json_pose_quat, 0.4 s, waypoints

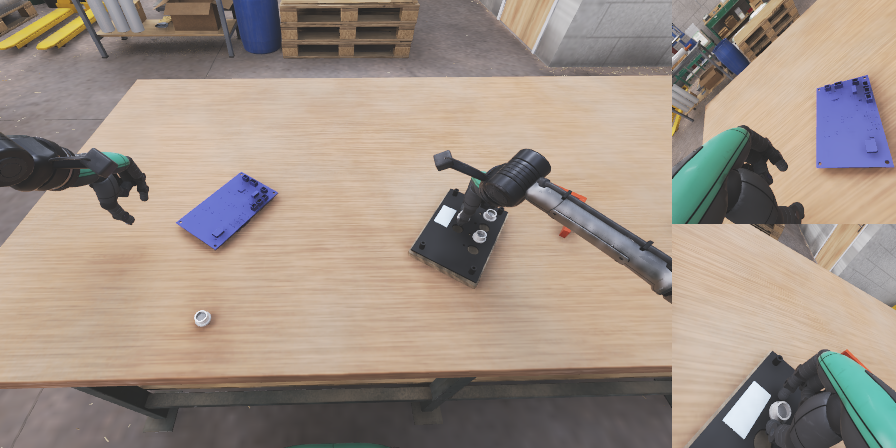R 574 -281 32, 4 8 -100, 90 -44 0, 14, tips 16 27 124, 16 67 125, 6 44 65, -10 42 57, -22 41 52. L 529 340 114, 0 -1 -100, -100 9 0, 24, tips 15 -20 125, 15 -74 125, 6 -43 74, -10 -40 66, -21 -39 60. Base. Head -1 42. Camera 143 -2 516, 64 -2 -77, -2 -100 0
{"right": {"position": [0.574, -0.281, 0.032], "rotation": [0.022, -0.848, -0.529, -0.036], "gripper": 0.014, "thumb": [0.016, 0.027, 0.124], "index": [0.016, 0.067, 0.125], "middle": [0.006, 0.044, 0.065], "ring": [-0.010, 0.042, 0.057], "little": [-0.022, 0.041, 0.052]}, "left": {"position": [0.529, 0.340, 0.114], "rotation": [0.002, 0.676, -0.737, 0.002], "gripper": 0.024, "thumb": [0.015, -0.020, 0.125], "index": [0.015, -0.074, 0.125], "middle": [0.006, -0.043, 0.074], "ring": [-0.010, -0.040, 0.066], "little": [-0.021, -0.039, 0.060]}, "base": [0.000, 0.000, 0.000], "head": [-0.024, 0.732]}

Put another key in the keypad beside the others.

{"right": {"position": [0.573, -0.281, 0.060], "gripper": 0.015, "thumb": [0.016, 0.026, 0.124], "index": [0.015, 0.068, 0.125], "middle": [0.006, 0.044, 0.068], "ring": [-0.010, 0.041, 0.061], "little": [-0.021, 0.039, 0.055]}, "left": {"thumb": [0.016, -0.020, 0.124], "ring": [-0.010, -0.040, 0.065]}}
